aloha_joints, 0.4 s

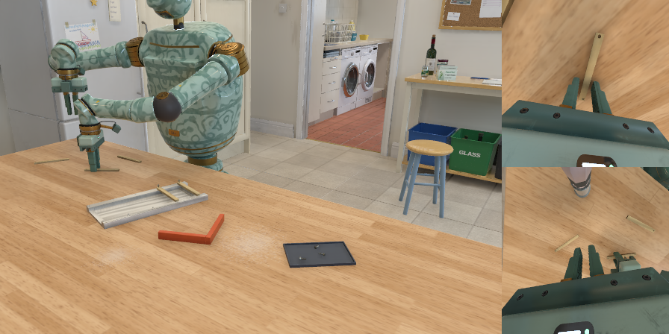R joints 85 54 -65 123 136 -132 75, 430 -231 939, 0 0 -100, -65 76 0, 13. L joints 78 -1 -86 75 100 -107 56, 476 -65 775, 0 0 -100, 81 59 0, 24. Torso joints 248. Base. Camera 1311 1214 1286, -76 -56 -33, -59 81 1
[1.362, -0.016, -1.493, 1.314, 1.748, -1.870, 0.974, 0.22, 1.476, 0.934, -1.137, 2.151, 2.366, -2.304, 1.310, 0.12, 0.248, 0.000, 0.000, 0.000]

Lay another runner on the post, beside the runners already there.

[1.353, -0.027, -1.490, 1.284, 1.735, -1.858, 0.950, 0.17, 1.474, 0.934, -1.137, 2.149, 2.365, -2.304, 1.308, 0.12, 0.248, 0.000, 0.000, 0.000]
